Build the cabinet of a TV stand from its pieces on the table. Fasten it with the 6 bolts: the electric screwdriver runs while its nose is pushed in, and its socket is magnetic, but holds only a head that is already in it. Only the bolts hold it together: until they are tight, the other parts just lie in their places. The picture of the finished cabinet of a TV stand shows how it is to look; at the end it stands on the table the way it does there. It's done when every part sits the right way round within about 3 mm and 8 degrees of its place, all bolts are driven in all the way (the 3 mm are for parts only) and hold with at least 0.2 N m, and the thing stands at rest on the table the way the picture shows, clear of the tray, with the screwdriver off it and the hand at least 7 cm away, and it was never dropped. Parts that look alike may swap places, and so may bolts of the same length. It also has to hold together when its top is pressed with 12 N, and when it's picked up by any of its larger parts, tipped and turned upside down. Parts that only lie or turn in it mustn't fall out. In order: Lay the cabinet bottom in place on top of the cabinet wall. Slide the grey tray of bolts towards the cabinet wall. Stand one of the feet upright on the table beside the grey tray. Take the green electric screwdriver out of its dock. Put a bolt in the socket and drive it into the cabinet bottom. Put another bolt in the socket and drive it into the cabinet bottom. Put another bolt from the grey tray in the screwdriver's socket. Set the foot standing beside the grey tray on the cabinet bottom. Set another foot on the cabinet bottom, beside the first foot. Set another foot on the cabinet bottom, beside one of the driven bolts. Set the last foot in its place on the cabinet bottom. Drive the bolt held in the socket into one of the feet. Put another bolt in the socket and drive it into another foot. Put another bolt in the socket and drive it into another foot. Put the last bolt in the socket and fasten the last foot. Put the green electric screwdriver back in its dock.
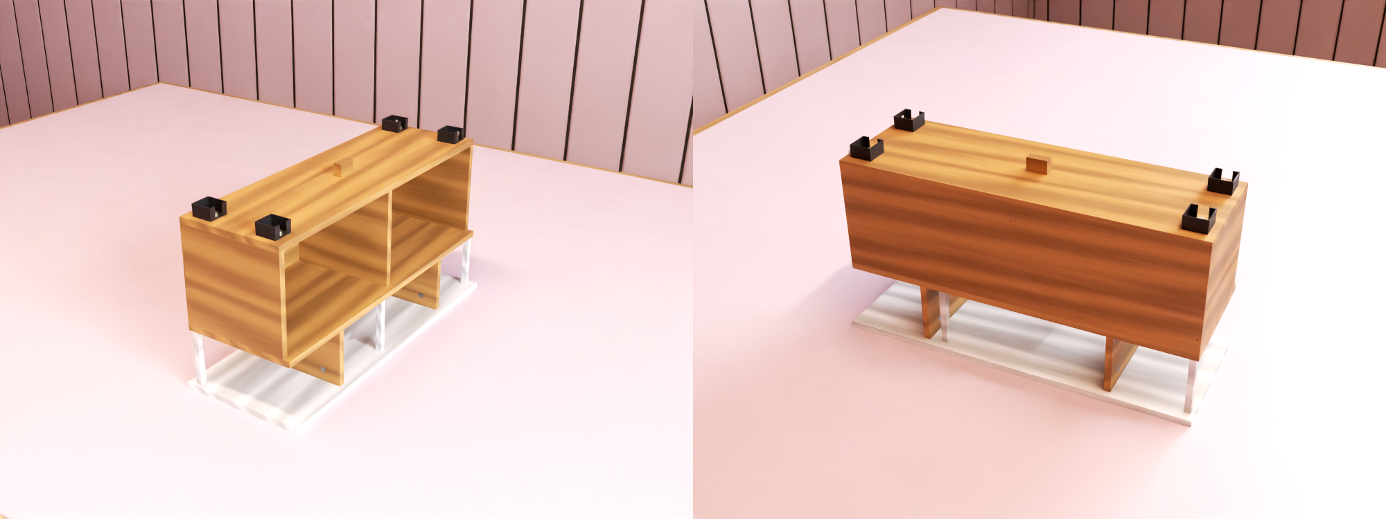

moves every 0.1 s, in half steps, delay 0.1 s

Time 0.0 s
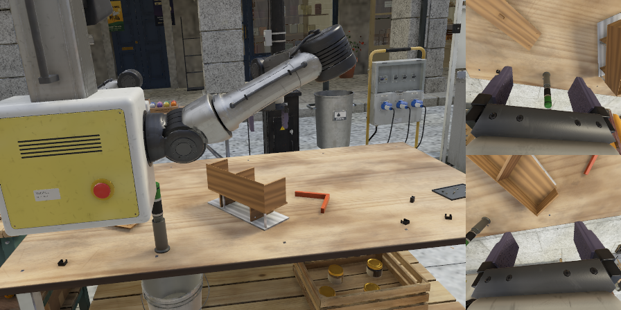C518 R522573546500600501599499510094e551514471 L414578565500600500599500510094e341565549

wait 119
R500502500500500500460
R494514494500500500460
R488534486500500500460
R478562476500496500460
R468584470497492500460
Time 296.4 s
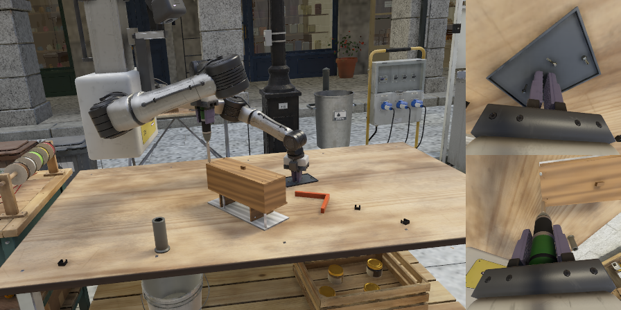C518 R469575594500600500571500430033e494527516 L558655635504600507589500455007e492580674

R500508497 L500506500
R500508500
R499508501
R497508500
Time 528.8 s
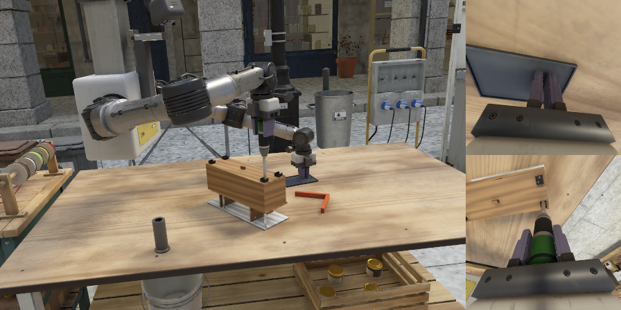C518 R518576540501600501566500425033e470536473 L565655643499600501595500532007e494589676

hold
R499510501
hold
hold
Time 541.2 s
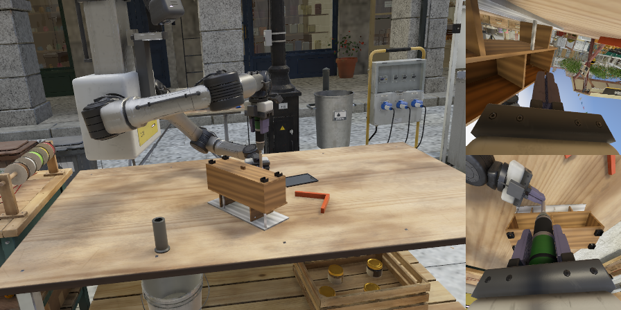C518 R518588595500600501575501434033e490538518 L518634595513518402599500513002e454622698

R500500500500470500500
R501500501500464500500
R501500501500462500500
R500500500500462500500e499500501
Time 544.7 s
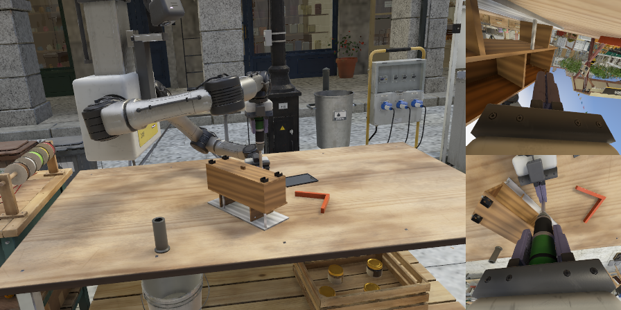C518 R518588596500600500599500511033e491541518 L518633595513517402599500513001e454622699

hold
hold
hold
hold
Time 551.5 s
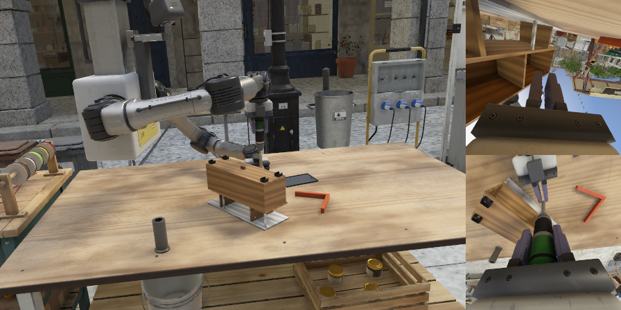C518 R518588596500600500599500511033e491541518 L518634595513518402599500513009e454622699

R500496500 L501498501
R500484500 L500496514
R500466500 L498494528
R489446503 L497492538
R472432509 L497492538
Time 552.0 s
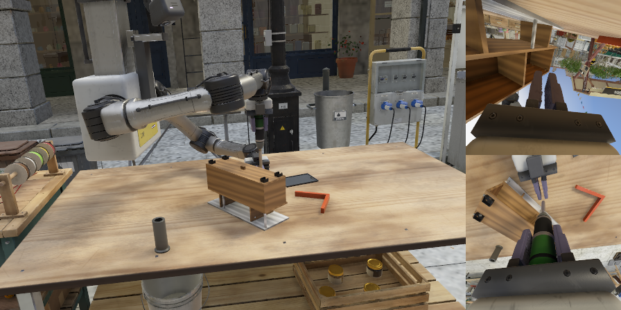C518 R518585595500600500599500511033e491539518 L518633598513517402599500513009e453621700

R445434514e492456500 L498496526
R420444520
R404452522
R402458525e489462512 L499500499
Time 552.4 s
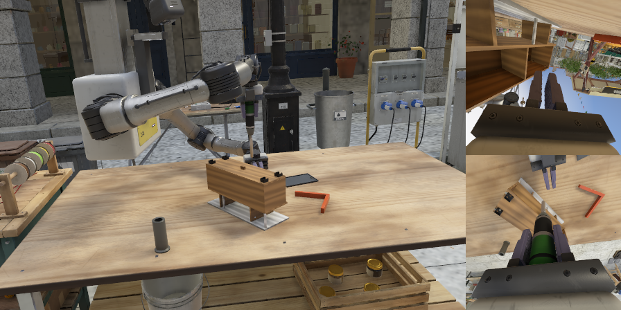C518 R507572598500600500599500511033e489531518 L517632603513518402599500513009e450619704

R409464526
R423478523501502501500
R449504515
R478526506
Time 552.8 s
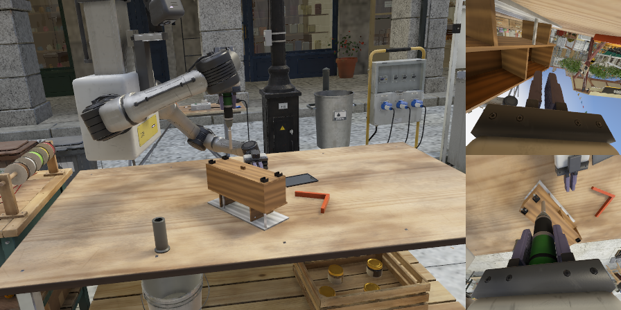C518 R488565603500600501599500511033e487524521 L517632603513518402599500513009e450620704

R494532500
R500524500
hold
R500502500
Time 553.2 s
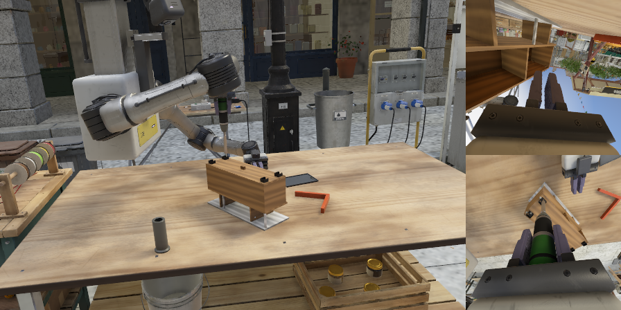C518 R485571603500600501599500510033e488527521 L517632603513518402599500513009e450620704

hold
hold
hold
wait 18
R501502499
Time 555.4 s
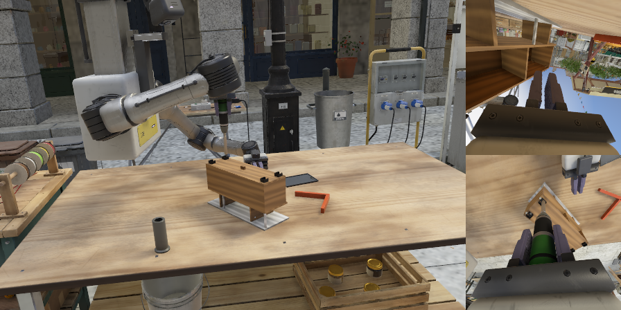C518 R485571603500600501599500510033e488527521 L517632603513518402599500513009e450620704

R501504499
R501506499
R500504500
R500502500
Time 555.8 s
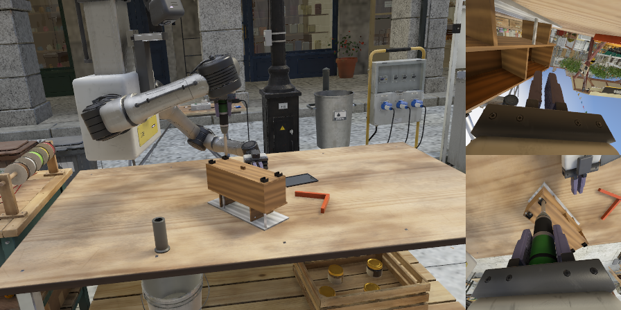C518 R485572603500600501599500510033e488528521 L517632603513518402599500513009e450620704

R499502501
hold
R500500500
hold
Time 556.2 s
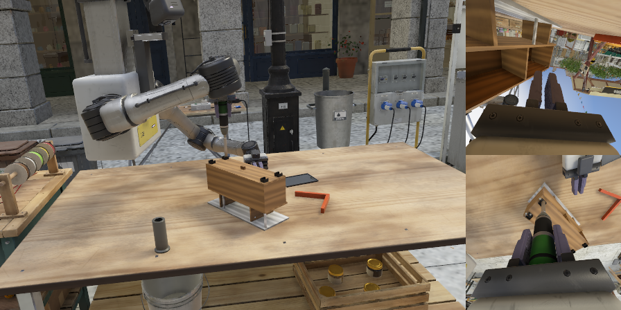C518 R485573603500600501599500510033e488528521 L517632603513518402599500513009e450620704

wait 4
R501502501
R500504500
R500504500
R499502499
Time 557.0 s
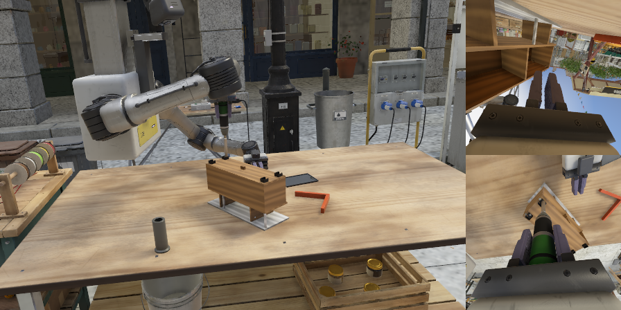C518 R485574603500600501599500510033e489529521 L517632603513518402599500513009e450620704

R500500500
R501500501
R501500501
R497500500
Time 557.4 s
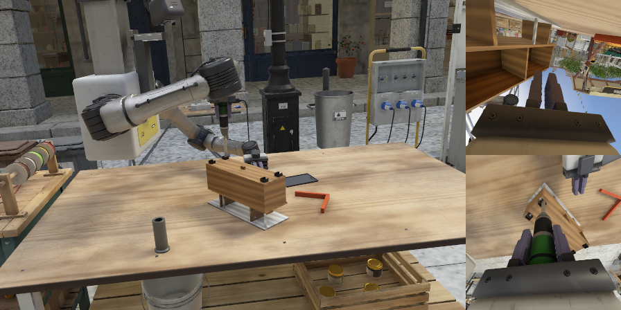C518 R485574603499600501599500510033e489529521 L517632603513518402599500513009e450620704

R499502499e499494499
R501506499
R501508499
R499508501
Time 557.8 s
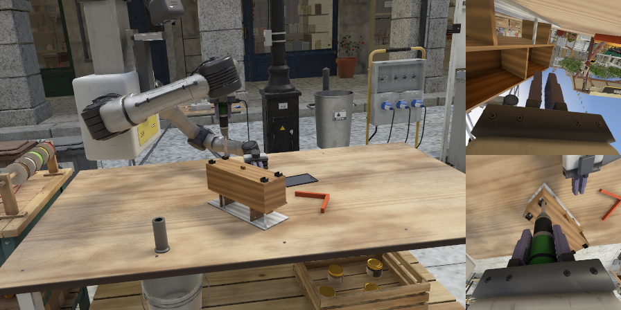C518 R485574603500600501599500510033e488528521 L517632603513518402599500513009e450620704

R497510500
R499510499 L500500500
hold
R500508500
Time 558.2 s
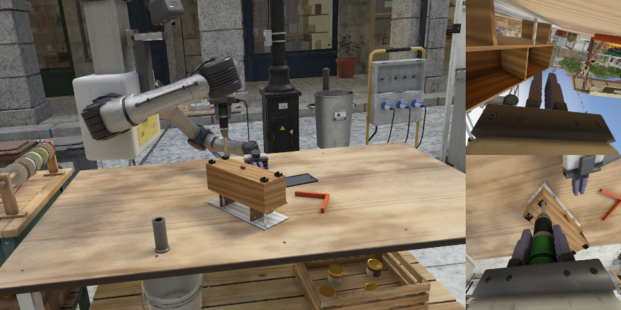C518 R485575603500600501599500510033e489529521 L517632603513518402599500513009e450620704

hold
R497508500
R499508499
hold
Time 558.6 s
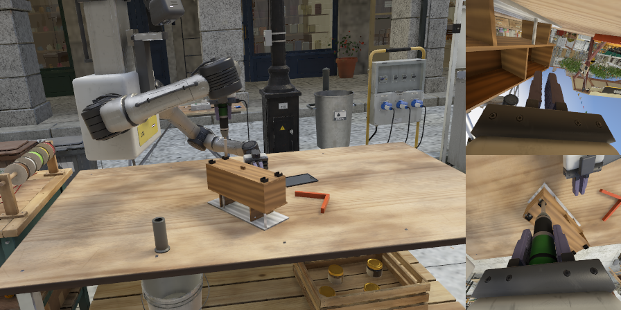C518 R485575603500600501599500510033e489529521 L517632603513518402599500513009e450620704

R500508500499500501500
hold
hold
R497508497
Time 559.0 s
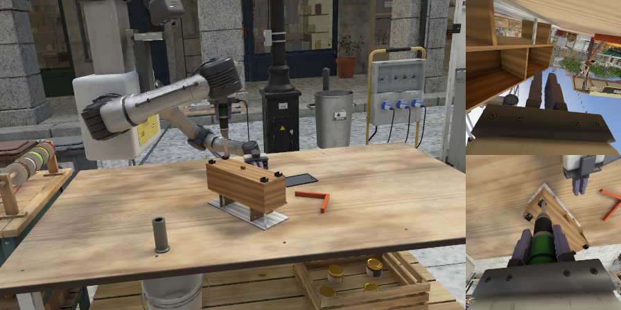C518 R485575603500600501599500510033e489529521 L517632603513518402599500513009e450620704

R499508499
R500508500
hold
R497508500
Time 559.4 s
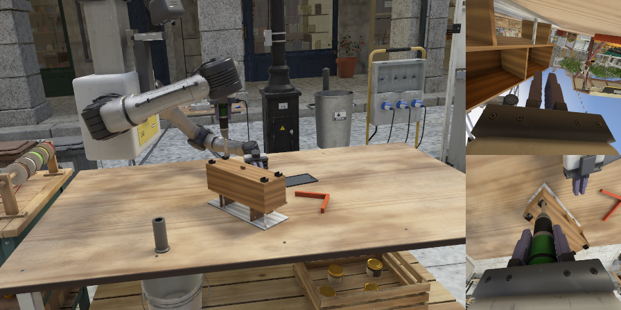C518 R485576603500600501599500510033e489529521 L517632603513518402599500513009e450620704

hold
R499508499
hold
hold
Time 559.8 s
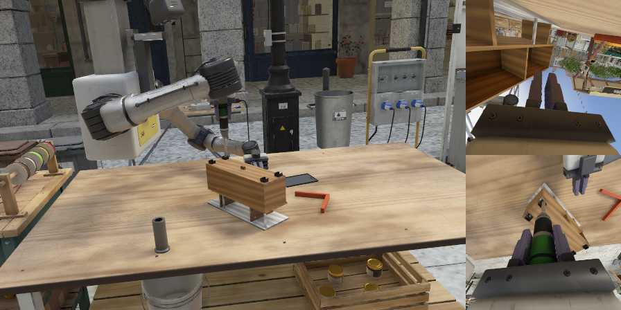C518 R485576603500600501599500511033e489529521 L517632603513518402599500513009e450620704

hold
hold
R499508499
hold
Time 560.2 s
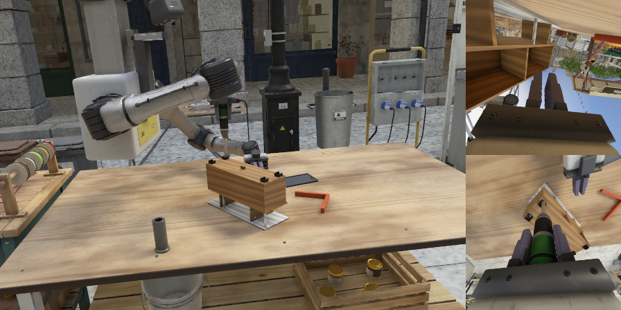C518 R485576603500600501599500511033e489529521 L517632603513518402599500513009e450620704

hold
hold
R499508499
hold
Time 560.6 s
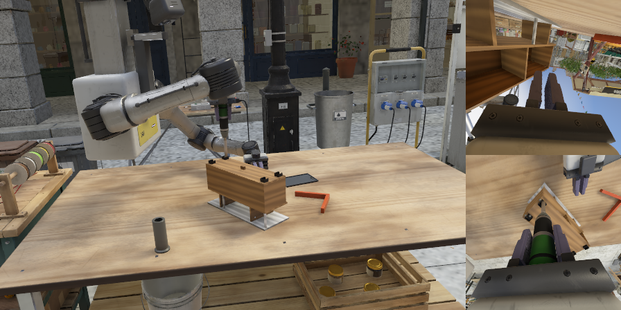C518 R485576603500600501599500511033e489529521 L517632603513518402599500513009e450620704

hold
R499508499
hold
hold
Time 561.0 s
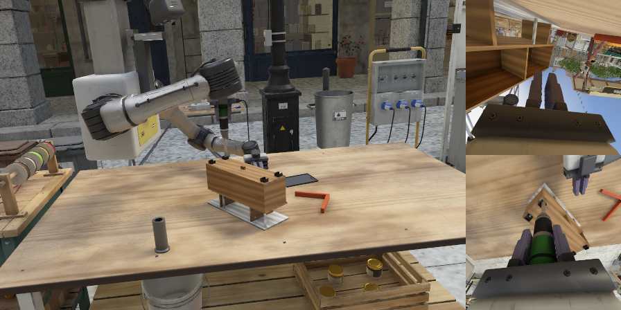C518 R485576603500600501599500511033e489529521 L517632603513518402599500513009e450620704

R500508500
hold
hold
hold
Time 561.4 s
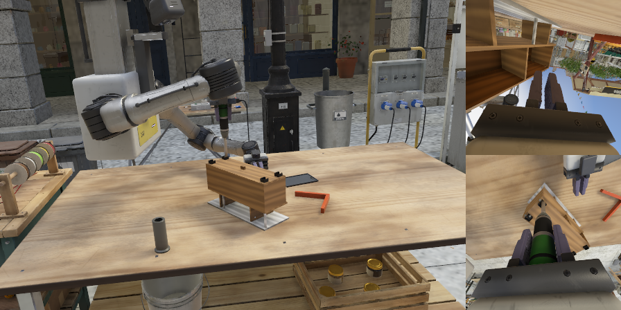C518 R485576603500600501599500511033e489529521 L517632603513518402599500513009e450620704

hold
hold
hold
hold
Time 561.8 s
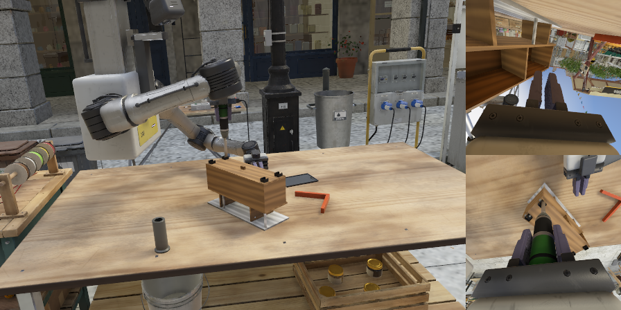C518 R485576603500600501599500511033e489529521 L517632603513518402599500513009e450620704

hold
hold
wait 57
R499504499 L510502510508498500500
R499500499 L525506521520496502500
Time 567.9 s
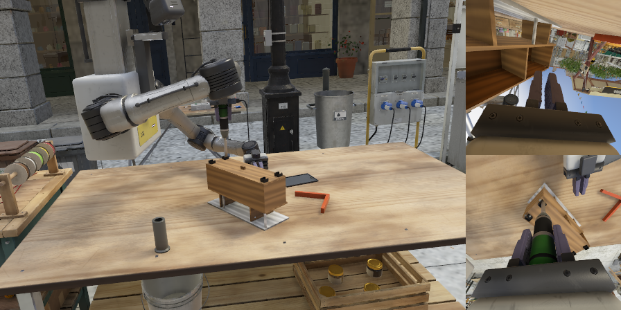C518 R485576603500600501599500511033e489529521 L517632603513518402599500513009e450620704

R501496499 L550508537535492503500
R501496499 L573512548550488506500
R500498494504500498500 L589512555560484507500
R497500486508500497500 L595512555565484507500
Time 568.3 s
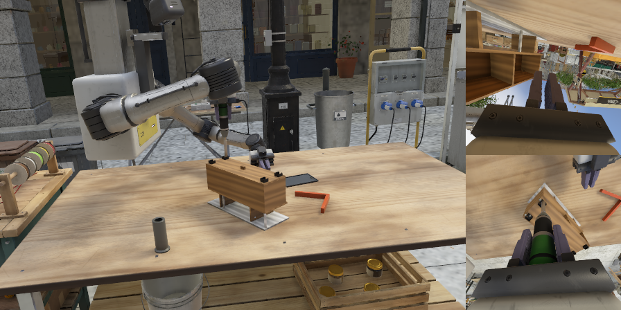C518 R485575603499600501599500511033e489529521 L526634610517540410598499518009e459609708

R494502472520500494500 L595512555567484508500
R492504459530500492500 L595514555565484510500
R488506452534500491500 L595516557565486510500
R488510452535500489500 L595516557567486511500
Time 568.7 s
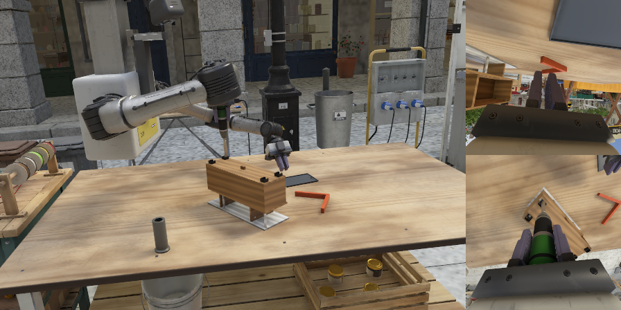C518 R484576598503599515599496511033e488532510 L546637622522577440596495528009e474596704

R489510459531500491500e471534412 L593518559565486513500
R492510468522500494500 L590524556563488513500
R495504482513500495500 L576534548555490512500
R497496492 L559544537544494509500
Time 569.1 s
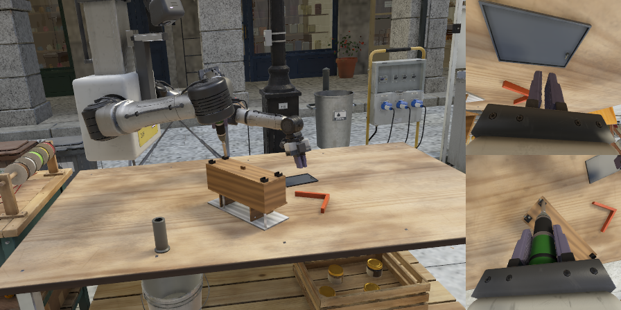C518 R482578589508593537599488509033e483540491 L565641635517597482594489534009e489588689

R500490497 L533548520527496506500
R501486499 L511544508e509506462
R500478497 L500530500
R498470496
